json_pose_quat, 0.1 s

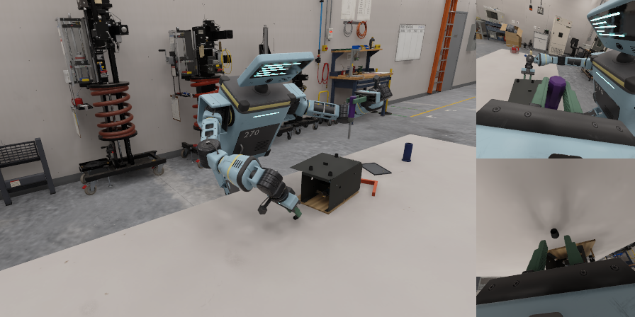R 638 -231 39, -5 61 -79, -100 -8 0, 34. L 493 251 385, -9 -99 -8, -100 9 0, 27. Base. Camera 1352 -924 624, -79 50 -35, 54 84 -4
{"right": {"position": [0.638, -0.231, 0.039], "rotation": [0.220, -0.695, 0.641, 0.240], "gripper": 0.034}, "left": {"position": [0.493, 0.251, 0.385], "rotation": [0.500, 0.497, -0.542, 0.457], "gripper": 0.027}, "base": [0.000, 0.000, 0.000]}

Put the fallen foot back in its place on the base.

{"right": {"position": [0.638, -0.231, 0.037]}, "left": {"position": [0.493, 0.251, 0.386], "rotation": [0.500, 0.498, -0.542, 0.456], "gripper": 0.000}}
